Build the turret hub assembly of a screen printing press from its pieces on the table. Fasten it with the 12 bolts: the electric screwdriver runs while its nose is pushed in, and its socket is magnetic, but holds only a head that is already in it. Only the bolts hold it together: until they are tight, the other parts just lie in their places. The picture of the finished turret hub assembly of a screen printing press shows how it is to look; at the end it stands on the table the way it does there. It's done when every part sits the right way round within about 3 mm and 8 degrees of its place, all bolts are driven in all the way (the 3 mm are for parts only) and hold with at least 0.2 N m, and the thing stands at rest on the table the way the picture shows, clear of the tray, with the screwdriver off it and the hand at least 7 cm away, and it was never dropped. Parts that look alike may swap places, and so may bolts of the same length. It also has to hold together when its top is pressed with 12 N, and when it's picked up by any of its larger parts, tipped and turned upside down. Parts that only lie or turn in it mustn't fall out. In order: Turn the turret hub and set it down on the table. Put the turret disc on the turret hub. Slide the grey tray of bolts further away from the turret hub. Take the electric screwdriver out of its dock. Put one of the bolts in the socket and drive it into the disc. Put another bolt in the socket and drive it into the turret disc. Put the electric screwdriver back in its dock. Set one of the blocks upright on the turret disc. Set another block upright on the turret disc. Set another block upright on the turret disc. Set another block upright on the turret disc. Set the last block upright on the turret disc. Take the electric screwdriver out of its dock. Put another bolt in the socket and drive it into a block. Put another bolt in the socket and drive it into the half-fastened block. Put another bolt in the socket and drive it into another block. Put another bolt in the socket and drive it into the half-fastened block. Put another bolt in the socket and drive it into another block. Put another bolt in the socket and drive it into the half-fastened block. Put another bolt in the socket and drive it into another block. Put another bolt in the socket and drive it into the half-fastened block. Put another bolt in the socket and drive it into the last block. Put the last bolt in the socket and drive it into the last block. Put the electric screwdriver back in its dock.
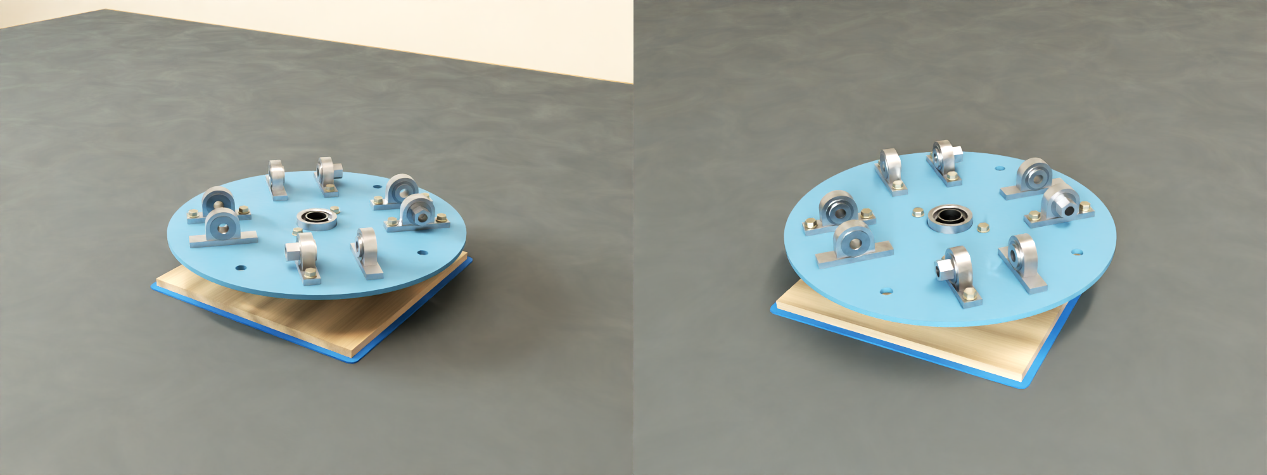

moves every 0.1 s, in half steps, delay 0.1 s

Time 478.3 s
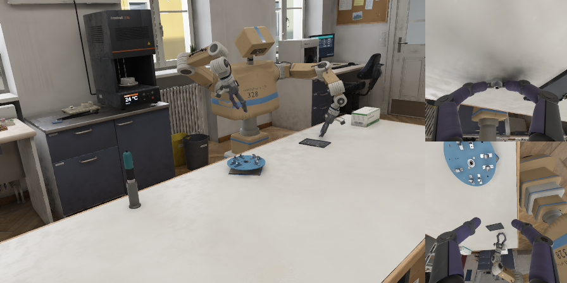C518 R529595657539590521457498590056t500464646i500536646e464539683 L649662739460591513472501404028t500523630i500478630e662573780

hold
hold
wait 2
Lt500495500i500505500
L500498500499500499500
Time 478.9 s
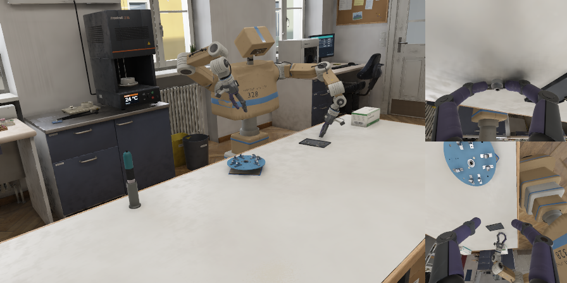C518 R529595657539590521457498590056t500464646i500536646e464539683 L649663739460591513472501404028t500523630i500478630e662573780

L500500500t500495500
Lt500497500i500505500
hold
Lt500502500i500501500
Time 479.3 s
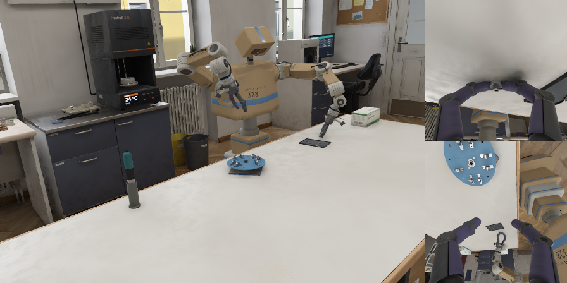C518 R529595657539590521457498590056t500464646i500536646e464539683 L649663739460591512472501404018t500517630i500483630e662573780

Lt500498498i500506497
L500500503499500501500t500494496i500512493
L499498501t500491495i500514492
hold
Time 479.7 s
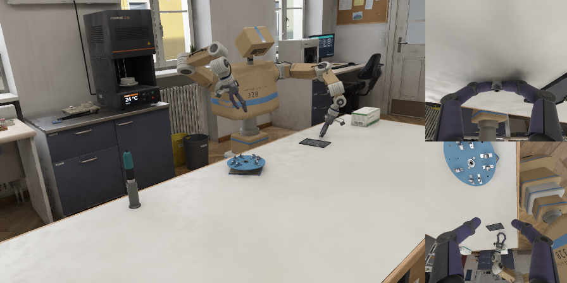C518 R529595657539590521457498590056t500464646i500536646e464539683 L649663739460591512472500404015t500517629i500486629e662573780

Lt500490496i500514493
hold
hold
Li500515492
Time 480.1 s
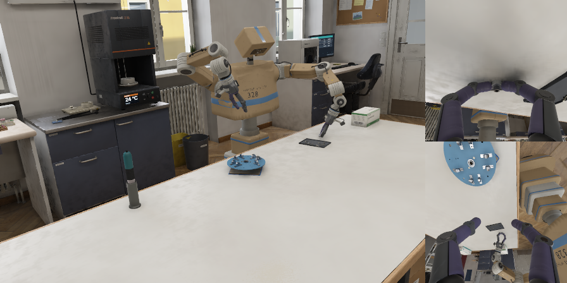C518 R529595657539590521457498590056t500464646i500536646e464539683 L649663739460591512472500404014t500516629i500485630e662573780

L500496506
L500480506
L498458504500498500500
L498454504503478497500
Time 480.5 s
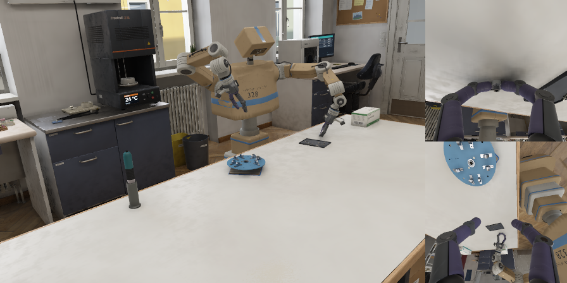C518 R529595657539590521457498590056t500464646i500536646e464539683 L649661739460591512472500404014t500516629i500485630e662572781

L498462504507452496500
L501476504509434495500
L500490506510424493500
L498498504512422495500
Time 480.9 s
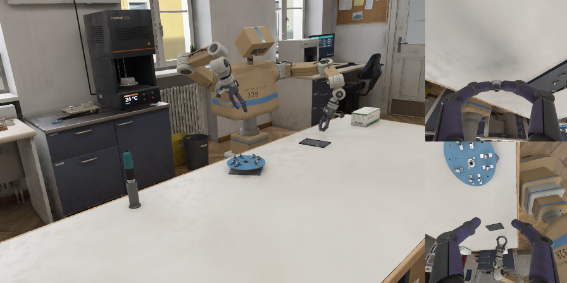C518 R529595657539590521457498590056t500464646i500536646e464539683 L649654739460592503503505400014t500516629i500485630e668569789

L498500504510422496500
L498500504508422500500i500515491
L498498504507422505500
L500498503505420509500
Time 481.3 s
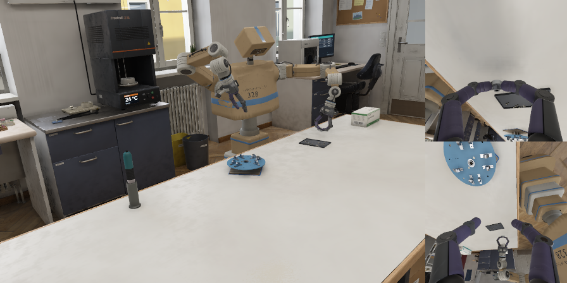C518 R529595657539590521457498590056t500464646i500536646e464539683 L649654740465593488558511419014t500516629i500486630e674574800

L498500504504420510500
L500502506505420512500
L498500504504422513500
L498500504501422518500e508516541
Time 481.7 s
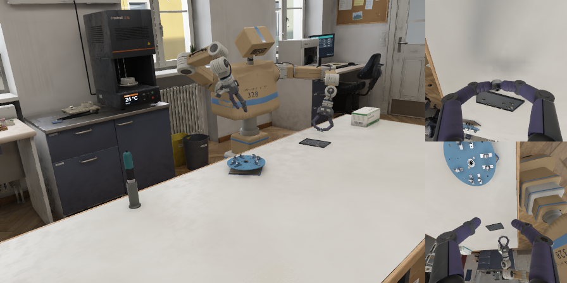C518 R529595657539590521457498590056t500464646i500536646e464539683 L649654740471592473592519465014t500516629i500486630e677580810

L498500504499424523500
L498498504499426525500
L497498503499424525500
L497500503498426527500
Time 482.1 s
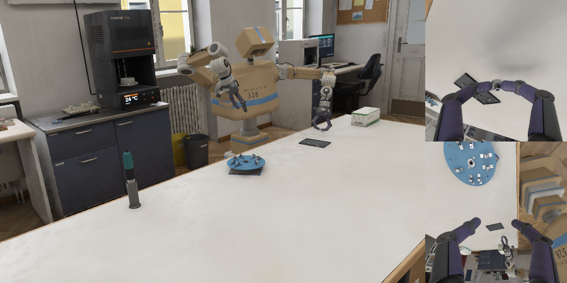C518 R529594657539590521457498590056t500464646i500536646e465540683 L649655740477588458592534521013t500516630i500486630e678584820

L500500503495428530500
L500498503495452521500
L500498503498482510500
Li500514492
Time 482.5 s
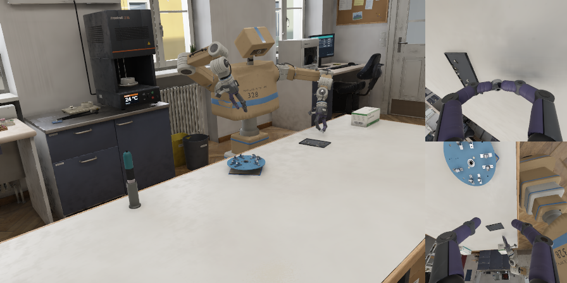C518 R529595657539590521457498590056t500464646i500536646e465540683 L648655740484583447564550559013t500516630i500486630e678588827

hold
hold
L499498501500496500500
L499498501497474511500
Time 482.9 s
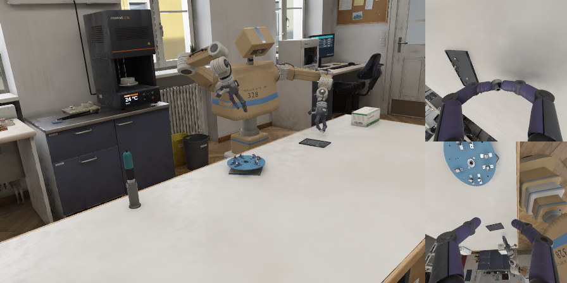C518 R529595657539590521457498590056t500464646i500536646e465540683 L648655740483583447562551559013t500516630i500486630e678588827

L497498503492448527500
L497498506490434536500
L498498504490432539500e495516532
L500500503488434543500
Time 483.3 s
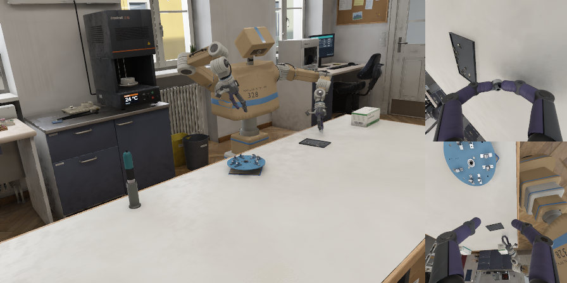C518 R529595657539590521457498590056t500464646i500536646e465540683 L648655740489578439531561573013t500516630i500487630e677592832

L500500503487436545500
L498500504484438548500t500490494
L498500504483440549500
L500500503481442550500
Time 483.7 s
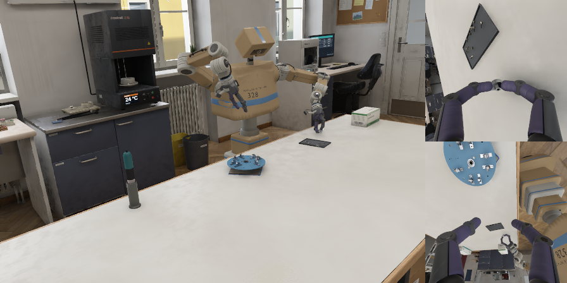C518 R529595657539590521457498590056t500464646i500536646e465540683 L647655740496570429473568568013t500516630i500487630e675596840

L499500501481444550500
L497500503480444554500
L498500504478448556500
L500500503477454554500e484524521
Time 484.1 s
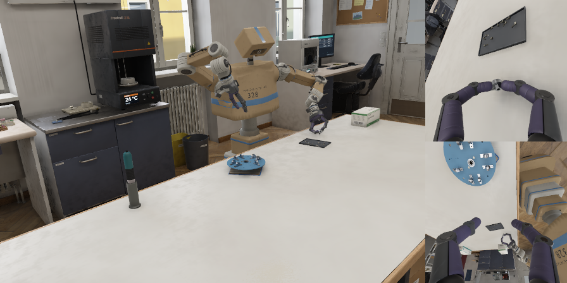C518 R529595657539590521457498590056t500464646i500536646e465540683 L647655739504559420424554536013t500516630i500487630e672602846

L500500503477458551500
L500500503477464546500
L499498501480470537500
L499498501483474532500
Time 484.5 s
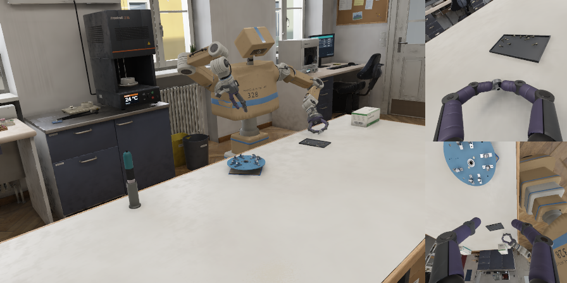C518 R529595657539590521457498590056t500464646i500536646e465540683 L648655739509548413403523503013t500516630i500487630e668607850

L497500500488478528500
L499500501491484519500
L499498501494490511500i500514493
L499498501497494506500
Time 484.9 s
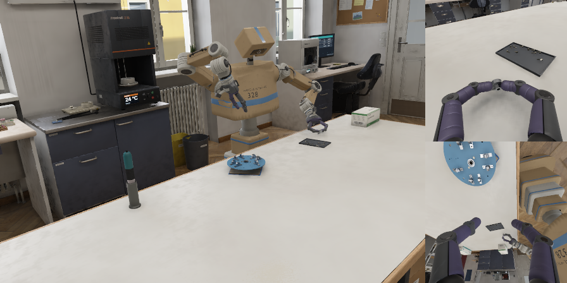C518 R529595657539590521457498590056t500464646i500536646e465540683 L648655739514542411401502485013t500516630i500487630e665612851

L499498501
hold
hold
hold
hold
